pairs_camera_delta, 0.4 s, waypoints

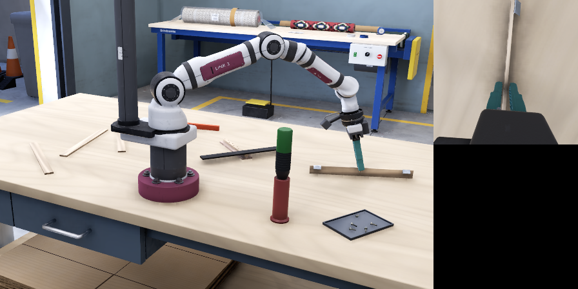R 438 63 1608, 24 94 26, -10 29 -95, 12. Camera 600, 2 -95 -32

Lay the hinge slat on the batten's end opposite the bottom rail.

position x=+1 y=+0 z=+12 rotation rx=+1.3 ry=-0.2 rz=-0.3
